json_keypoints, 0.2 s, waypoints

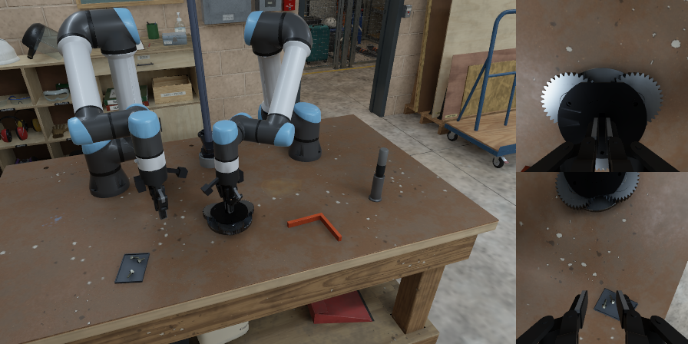R 476 -241 152, 0 0 -100, 98 21 0, 40. L 413 -18 65, 0 -1 -100, -93 -37 0, 8. Camera 1419 -227 825, -81 25 -52, 30 95 -1
{"right": {"points": [475.8, -241.1, 272.0, 446.5, -246.9, 152.0, 505.1, -234.4, 152.0]}, "left": {"points": [413.4, -16.9, 185.1, 400.4, -22.9, 65.1, 426.4, -12.5, 65.1]}}

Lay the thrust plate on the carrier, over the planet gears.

{"right": {"points": [475.0, -242.1, 272.1, 446.5, -247.0, 151.8, 505.1, -234.7, 152.3]}, "left": {"points": [411.5, -15.6, 181.1, 402.2, -20.8, 61.1, 420.9, -13.4, 61.0]}}
